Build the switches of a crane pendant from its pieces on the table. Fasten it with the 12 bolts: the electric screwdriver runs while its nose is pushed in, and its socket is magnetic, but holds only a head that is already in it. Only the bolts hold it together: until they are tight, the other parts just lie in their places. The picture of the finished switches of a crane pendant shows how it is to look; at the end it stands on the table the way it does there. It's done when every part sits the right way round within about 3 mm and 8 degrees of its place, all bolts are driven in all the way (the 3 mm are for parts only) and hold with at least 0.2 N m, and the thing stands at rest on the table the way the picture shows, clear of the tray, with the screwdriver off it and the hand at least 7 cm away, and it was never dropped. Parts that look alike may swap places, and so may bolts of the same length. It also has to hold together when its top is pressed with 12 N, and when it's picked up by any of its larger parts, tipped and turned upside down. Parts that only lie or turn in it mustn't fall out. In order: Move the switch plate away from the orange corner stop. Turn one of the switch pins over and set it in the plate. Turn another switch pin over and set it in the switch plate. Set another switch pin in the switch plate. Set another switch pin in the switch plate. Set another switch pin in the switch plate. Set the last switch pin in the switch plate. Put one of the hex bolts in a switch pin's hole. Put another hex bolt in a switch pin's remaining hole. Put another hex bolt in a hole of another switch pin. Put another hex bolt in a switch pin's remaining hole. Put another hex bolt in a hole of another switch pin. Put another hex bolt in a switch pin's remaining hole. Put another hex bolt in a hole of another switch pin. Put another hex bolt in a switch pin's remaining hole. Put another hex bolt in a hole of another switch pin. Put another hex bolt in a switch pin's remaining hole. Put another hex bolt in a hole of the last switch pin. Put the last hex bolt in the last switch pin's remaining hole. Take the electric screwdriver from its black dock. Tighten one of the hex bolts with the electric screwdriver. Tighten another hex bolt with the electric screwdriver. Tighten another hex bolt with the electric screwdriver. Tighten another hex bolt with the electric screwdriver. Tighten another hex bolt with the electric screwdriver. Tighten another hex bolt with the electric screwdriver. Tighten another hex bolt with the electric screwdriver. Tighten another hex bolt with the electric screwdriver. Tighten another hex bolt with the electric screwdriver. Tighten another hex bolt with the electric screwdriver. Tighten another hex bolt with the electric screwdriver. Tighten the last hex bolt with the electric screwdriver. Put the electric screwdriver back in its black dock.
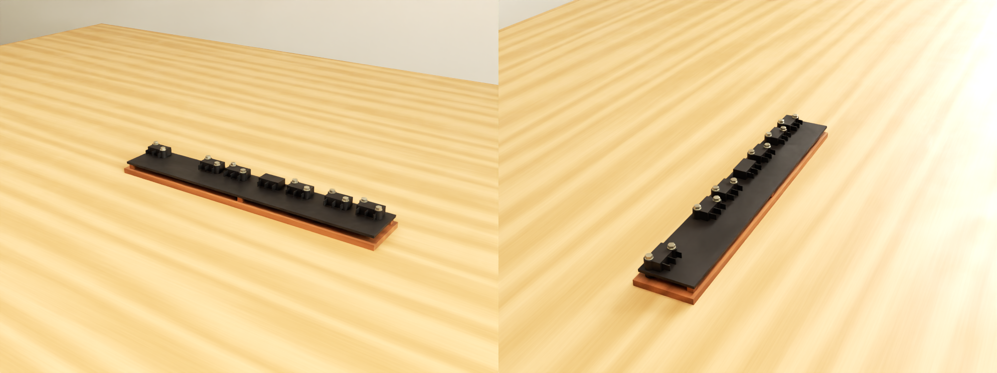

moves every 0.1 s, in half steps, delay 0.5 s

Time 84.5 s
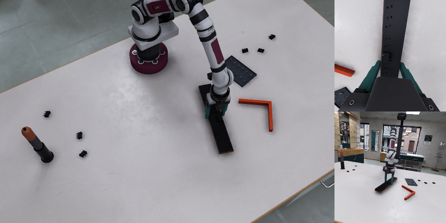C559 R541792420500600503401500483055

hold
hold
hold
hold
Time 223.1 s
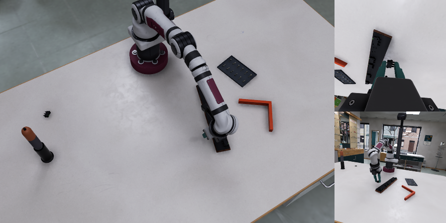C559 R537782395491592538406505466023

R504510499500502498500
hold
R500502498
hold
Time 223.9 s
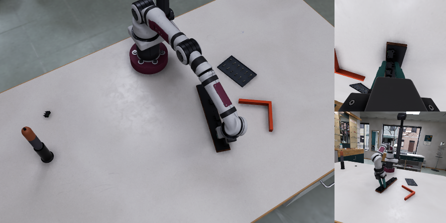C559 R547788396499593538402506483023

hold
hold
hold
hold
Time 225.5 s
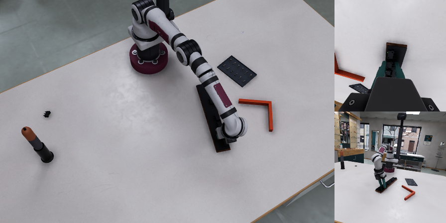C559 R547789396499593538402506483023

hold
hold
hold
hold
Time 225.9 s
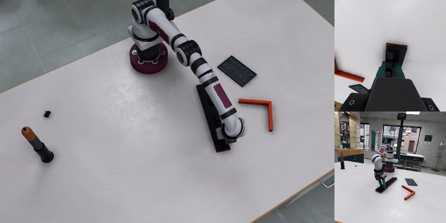C559 R547790396499593538402506483023

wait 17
R500502500500500500509
hold
hold
hold
R498498500
R496488501
R490478500
R475470497498502500500
R456470495496504501500
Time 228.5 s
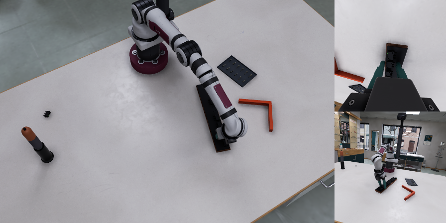C559 R547790396499593538402506483032

R431474495496506501500
R411478495496506501500
R395484497495506503500
R389488498495506503500
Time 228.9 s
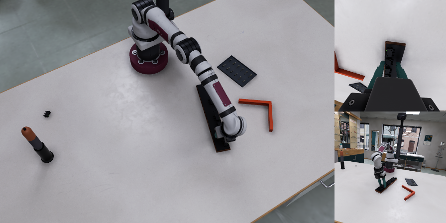C559 R545786396499593537402505483032

R387492500495506503500
R387494500495508503500
R385494501495508503500
R384494503495506503500
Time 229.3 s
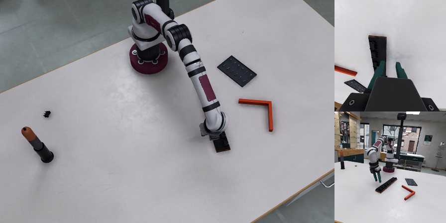C559 R527781395500594533401505488032

R385496507495506503500
R387500508495506505500
R389500508495506505500
R390500510495508503500
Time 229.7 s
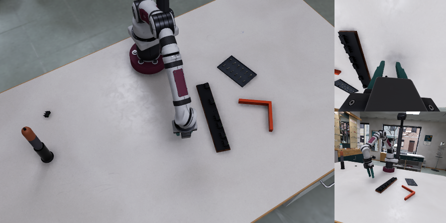C559 R504780395502596529400504493032

R388500512495508503500
R387498515495506503500
R387498517497506503500
R387500519495506505500
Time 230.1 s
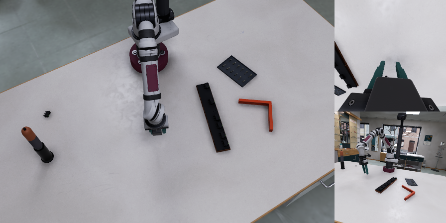C559 R480780396502597525400503498032

R388502521495506505500
R388502523495508503500
R391502524495508503500
R393500526495506503500
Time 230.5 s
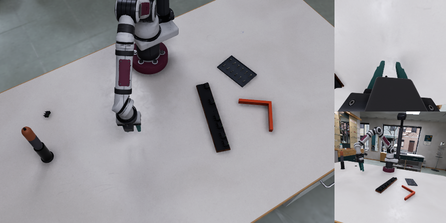C559 R457779400503598520400503504032

R389500526495506505500
R388502529495508505500
R388504531495508503500
R389506535495508503500
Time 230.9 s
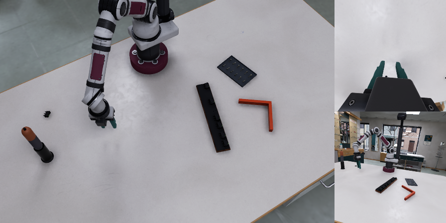C559 R434780404503599516400502509032

R389508537495508503500
R391512536495506503500
R393516536495506505500
R399520536495508505500
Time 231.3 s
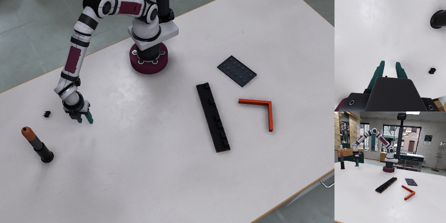C559 R411780410503599511401501514032

R413524533495508503500
R430528528495506503500
R451530519
R470528513
